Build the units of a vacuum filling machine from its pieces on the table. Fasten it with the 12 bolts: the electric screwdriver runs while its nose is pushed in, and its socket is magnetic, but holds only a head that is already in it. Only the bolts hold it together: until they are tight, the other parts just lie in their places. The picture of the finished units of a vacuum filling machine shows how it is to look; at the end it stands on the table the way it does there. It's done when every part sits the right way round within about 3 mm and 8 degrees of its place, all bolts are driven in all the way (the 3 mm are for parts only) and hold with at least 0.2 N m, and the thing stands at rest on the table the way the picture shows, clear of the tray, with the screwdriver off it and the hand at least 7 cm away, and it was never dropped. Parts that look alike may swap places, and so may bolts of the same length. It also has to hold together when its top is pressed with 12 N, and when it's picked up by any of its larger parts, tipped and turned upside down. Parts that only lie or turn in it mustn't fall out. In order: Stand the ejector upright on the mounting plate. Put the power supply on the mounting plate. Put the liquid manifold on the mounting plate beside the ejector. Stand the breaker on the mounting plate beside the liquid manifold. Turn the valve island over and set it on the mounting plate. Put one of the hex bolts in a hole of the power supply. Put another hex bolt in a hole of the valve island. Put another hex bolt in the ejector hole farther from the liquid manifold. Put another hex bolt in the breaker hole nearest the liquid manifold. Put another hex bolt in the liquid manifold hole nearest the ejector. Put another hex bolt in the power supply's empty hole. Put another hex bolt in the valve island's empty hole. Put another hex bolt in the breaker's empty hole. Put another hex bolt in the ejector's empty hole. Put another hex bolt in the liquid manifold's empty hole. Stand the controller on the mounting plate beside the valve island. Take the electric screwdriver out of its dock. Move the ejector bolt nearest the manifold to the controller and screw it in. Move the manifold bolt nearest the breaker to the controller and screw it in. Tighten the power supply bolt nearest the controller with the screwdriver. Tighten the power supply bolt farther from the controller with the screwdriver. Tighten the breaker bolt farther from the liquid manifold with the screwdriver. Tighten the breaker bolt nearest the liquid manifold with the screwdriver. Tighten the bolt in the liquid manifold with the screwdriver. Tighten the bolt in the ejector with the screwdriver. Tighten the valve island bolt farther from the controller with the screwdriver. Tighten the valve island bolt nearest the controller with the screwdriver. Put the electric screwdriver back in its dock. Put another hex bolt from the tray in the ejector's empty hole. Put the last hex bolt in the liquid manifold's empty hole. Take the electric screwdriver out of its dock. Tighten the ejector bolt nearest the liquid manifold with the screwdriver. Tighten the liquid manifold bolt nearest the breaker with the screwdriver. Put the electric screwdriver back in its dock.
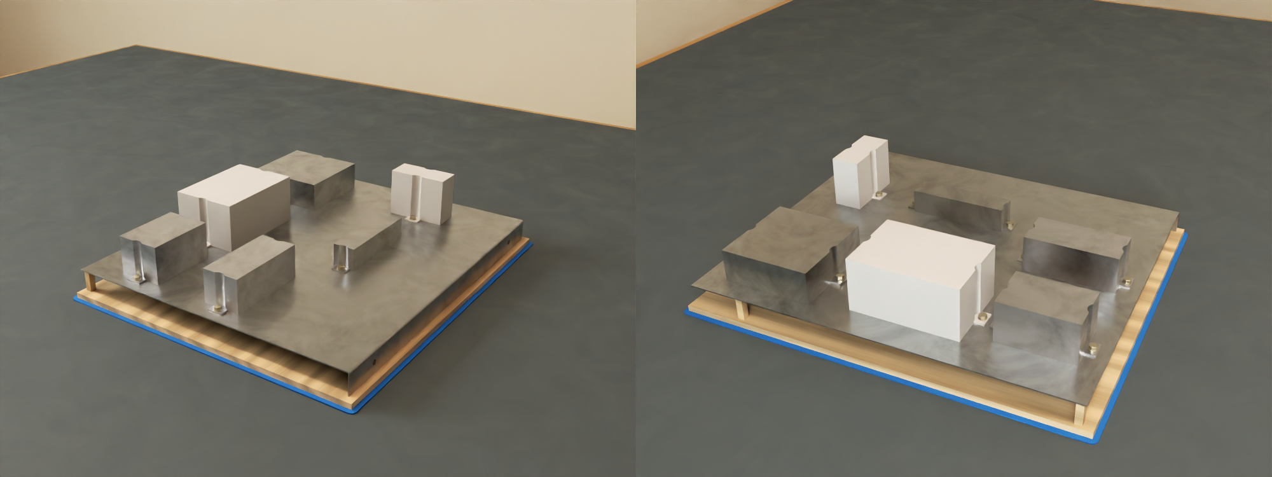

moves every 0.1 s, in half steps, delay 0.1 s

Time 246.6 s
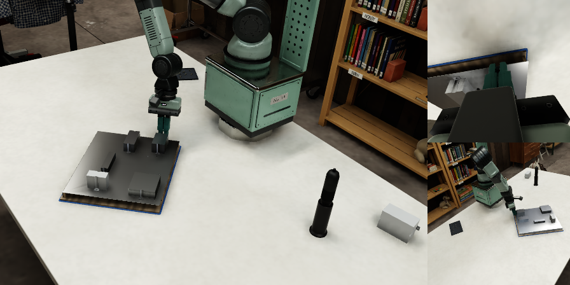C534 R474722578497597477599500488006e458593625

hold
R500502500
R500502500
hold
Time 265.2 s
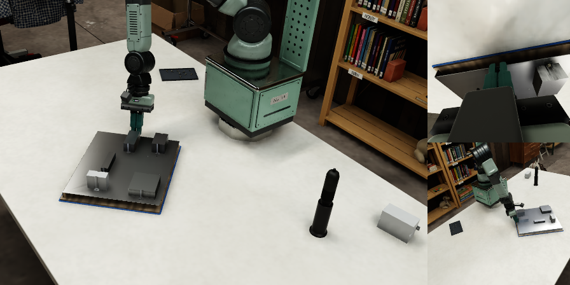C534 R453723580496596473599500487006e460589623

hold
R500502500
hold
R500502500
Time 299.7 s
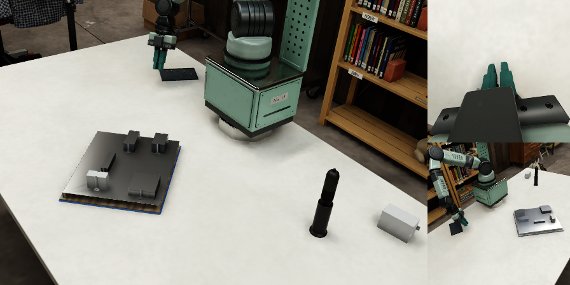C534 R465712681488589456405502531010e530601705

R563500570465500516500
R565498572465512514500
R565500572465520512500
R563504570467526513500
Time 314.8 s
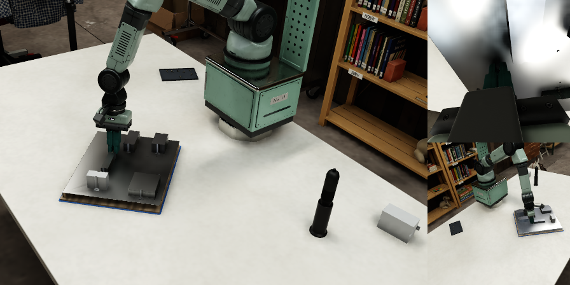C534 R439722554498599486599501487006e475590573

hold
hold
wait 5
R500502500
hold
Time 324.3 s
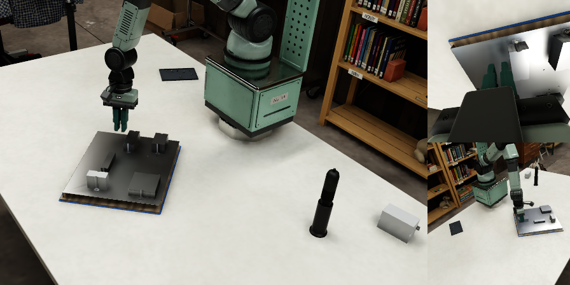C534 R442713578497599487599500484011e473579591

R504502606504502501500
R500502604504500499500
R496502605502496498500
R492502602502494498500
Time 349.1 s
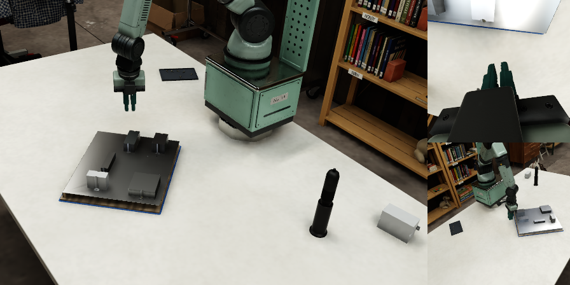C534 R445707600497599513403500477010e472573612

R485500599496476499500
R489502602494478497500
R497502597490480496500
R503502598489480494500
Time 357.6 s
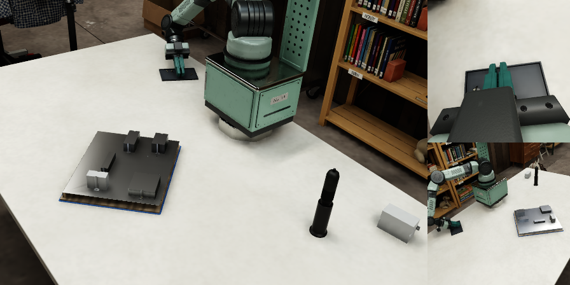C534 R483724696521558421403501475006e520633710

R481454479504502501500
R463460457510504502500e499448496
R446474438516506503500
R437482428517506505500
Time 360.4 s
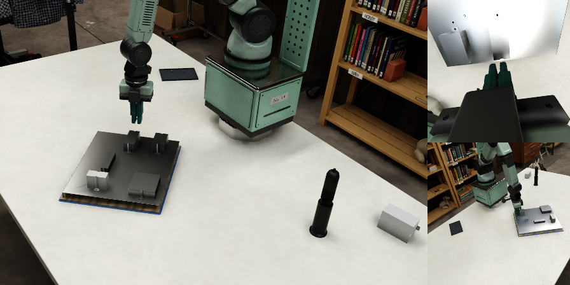C534 R457708573500600499400501508006e479573590

R556506420518504499500
R557510429518506499500
R556516435516506499500
R538530456513504498500
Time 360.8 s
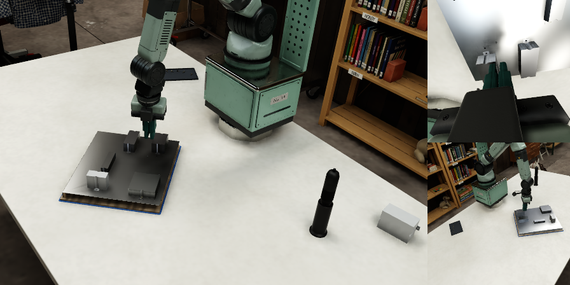C534 R469710557501599513401500512006e492576568

R520544477
R509546495
R504538503
R500522502500500500500
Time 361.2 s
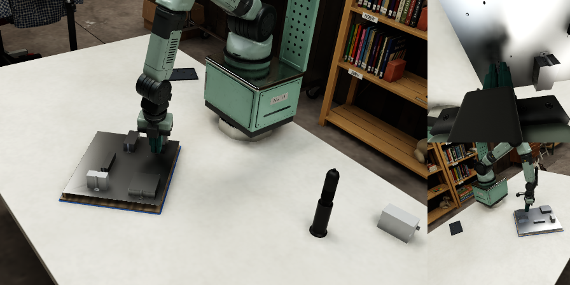C534 R472719555502599515401500513006e491584561

hold
R500500500
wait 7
R502502502
R503506505
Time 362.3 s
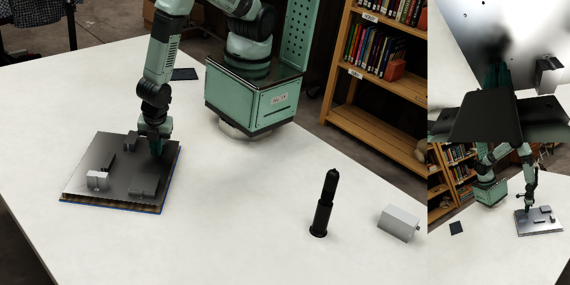C534 R472720555502599516401500513006e491585561

R501508504
R502508502
hold
hold
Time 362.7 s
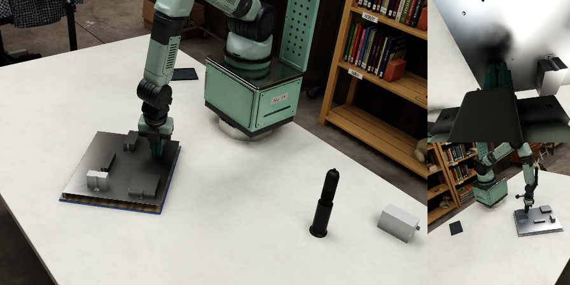C534 R472722556502599516401500513006e490586560

hold
hold
hold
hold
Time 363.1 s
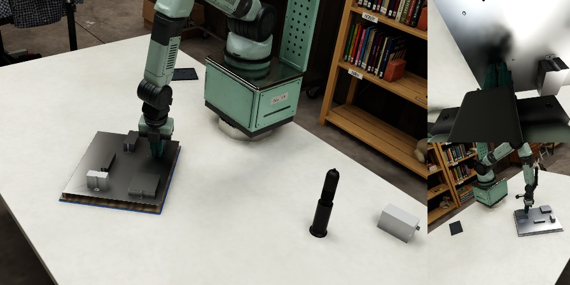C534 R472722555502599516401500513006e490586560

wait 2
R498502502
hold
R500502500
R500502500
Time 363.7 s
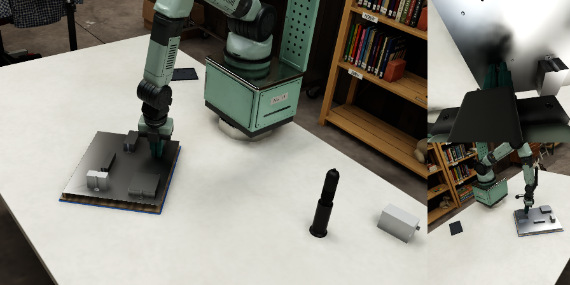C534 R472722556502599516401500513006e490586560

R500502500
R500502500
R500502500
hold
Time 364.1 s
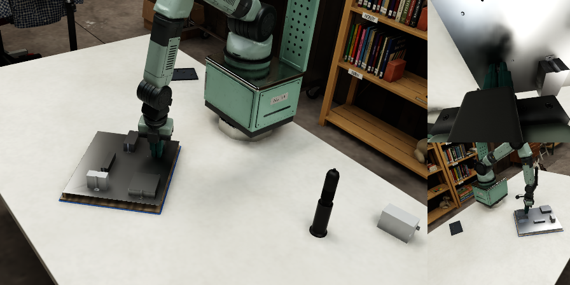C534 R472723556502599516401500513006e490587560

hold
hold
hold
hold
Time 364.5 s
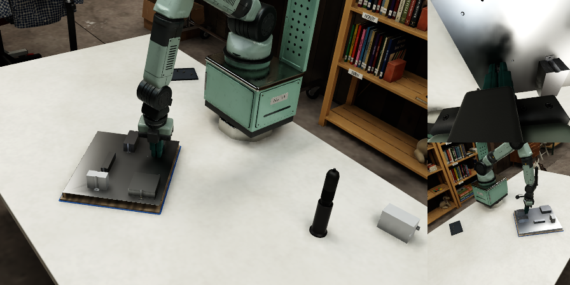C534 R472723556502599516401500513006e490587560

hold
hold
hold
hold
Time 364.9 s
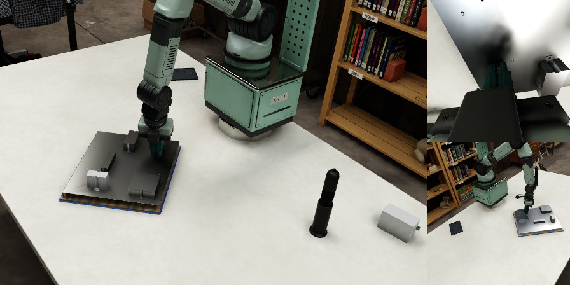C534 R472723556502599516401500513006e490587560

hold
hold
hold
hold
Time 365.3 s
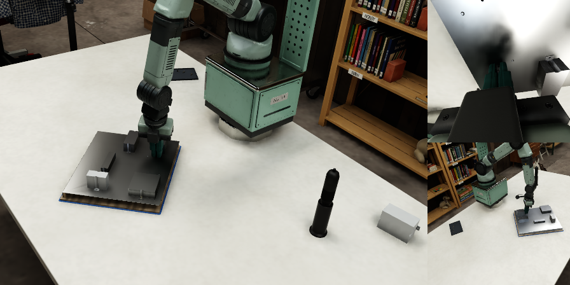C534 R472723556502599516401500513006e490587560

hold
hold
Re491502505
hold
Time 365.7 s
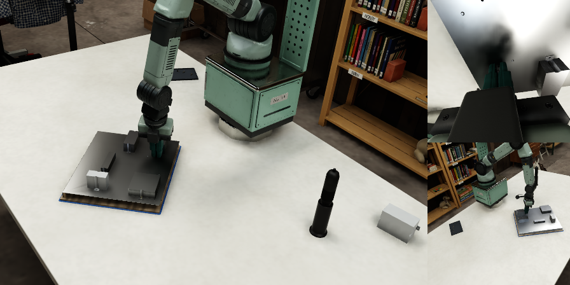C534 R472723556502599516401500512006e489587561

hold
hold
hold
R502502498
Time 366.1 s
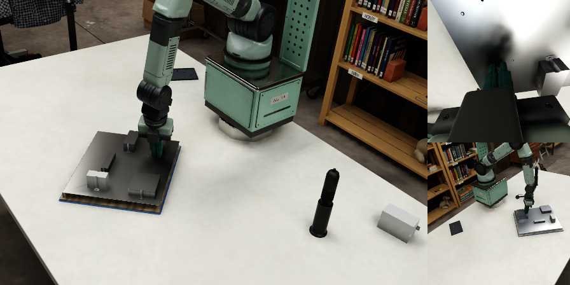C534 R472723556502599516401500513006e489587561

hold
hold
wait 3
R500502500
hold
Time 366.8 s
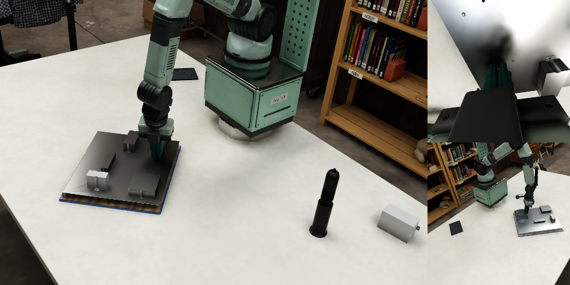C534 R472723555502599516401500512006e489587561

hold
hold
hold
hold
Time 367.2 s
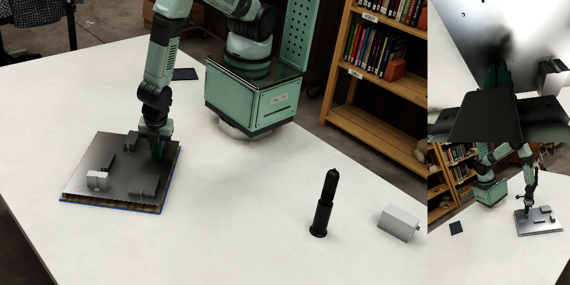C534 R472723555502599516401500512006e489587561

hold
hold
hold
hold
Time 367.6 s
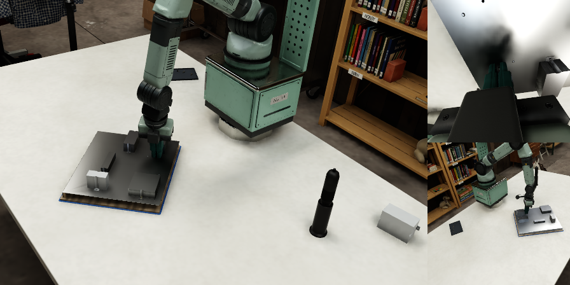C534 R472723555502599516401500512006e489587561

Re493500505
hold
hold
R502502500
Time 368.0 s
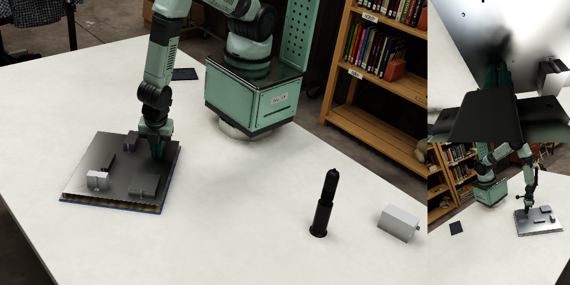C534 R472723555502599516401500512006e488587561

hold
R502502502
hold
R502502502
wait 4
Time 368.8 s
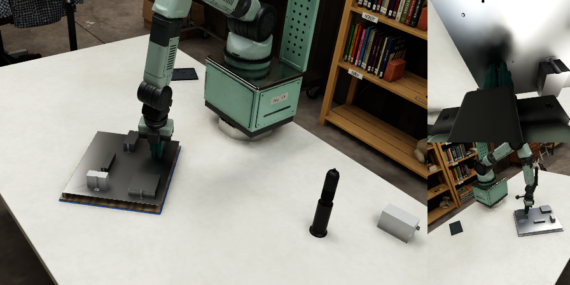C534 R472723555502599515401500512006e488587561

hold
hold
hold
hold
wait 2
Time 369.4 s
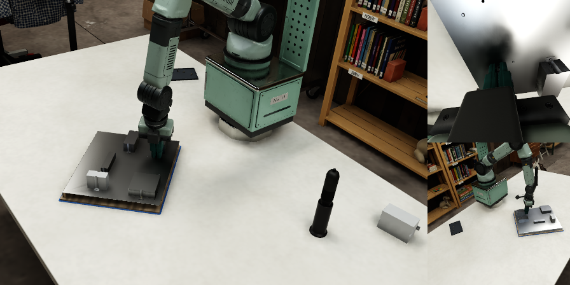C534 R472723555502599515401500512006e488587561

hold
R500502502502500500514
R500502502502500500504
hold
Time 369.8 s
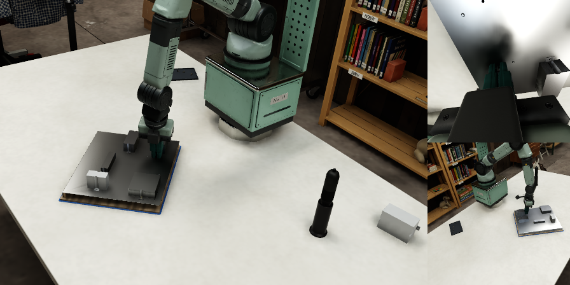C534 R472723555502599516401500512006e489587561

hold
hold
hold
hold
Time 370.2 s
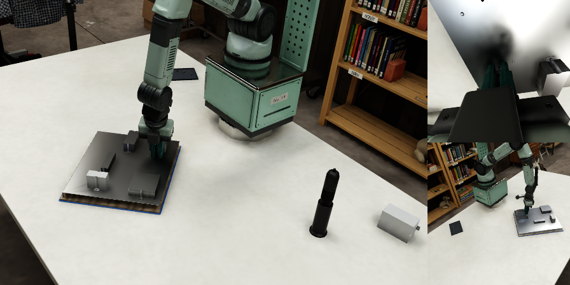C534 R472723556502599516401500512010e489587561

hold
hold
hold
hold
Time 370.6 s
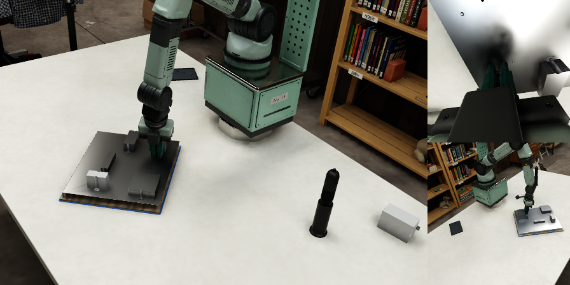C534 R472723556502599516401500512010e489587561

hold
hold
hold
hold
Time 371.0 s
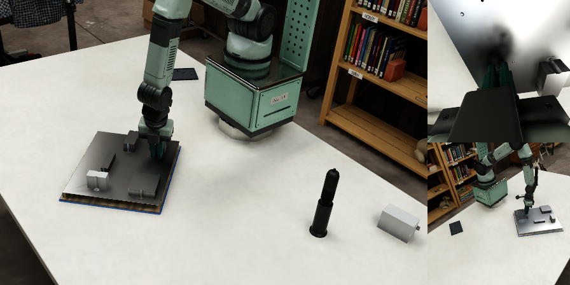C534 R472723556502599516401500512010e489587561

hold
hold
hold
hold
hold
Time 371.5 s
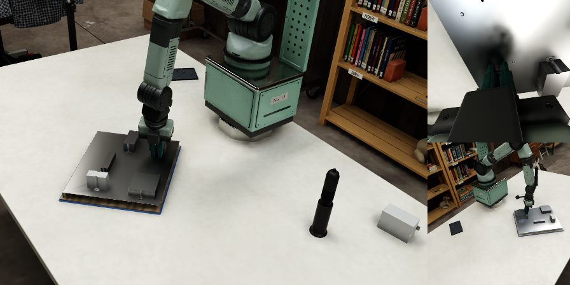C534 R472723556502599516401500512010e489587561

hold
hold
hold
hold
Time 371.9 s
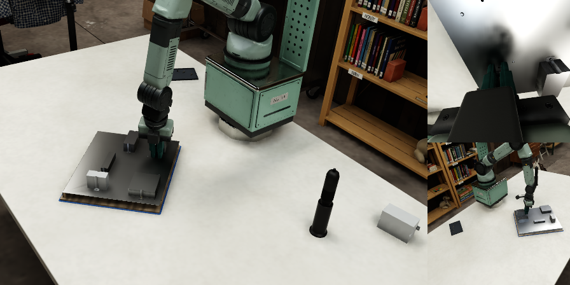C534 R472723556502599516401500512010e489587561

hold
hold
hold
hold
